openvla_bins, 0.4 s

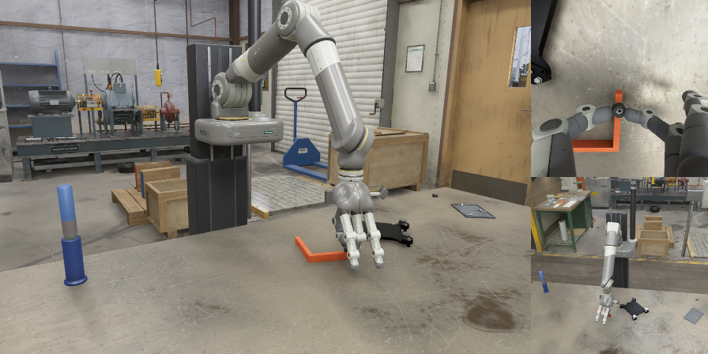R 211 181 988, 0 98 18, 20 17 -97, 18, tips 0 -24 158, 30 108 170, 0 18 160, -30 108 169. Base. Camera 426, 0 -98 -22

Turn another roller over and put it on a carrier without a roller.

128 128 128 128 128 128 54 128 126 128 128 140 119 128 133 128 128 140 120 128 128 128
